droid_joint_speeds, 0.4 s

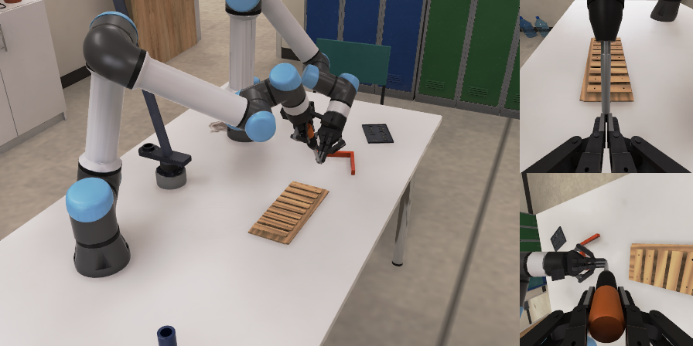R joints 34 14 105 139 64 40, 436 123 225, 3 55 -84, -1 -84 -55, 33. L joints -21 4 138 117 46 57, 439 243 81, -3 -76 -66, -100 3 1, 2. Camera 1014 -1300 1013, -40 76 -52, 89 45 -2

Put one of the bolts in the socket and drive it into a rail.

[0.00, 0.00, 0.00, 0.00, 0.00, 0.00, 0.83, -0.01, 0.02, 0.01, 0.02, 0.01, -0.02, 1.00]
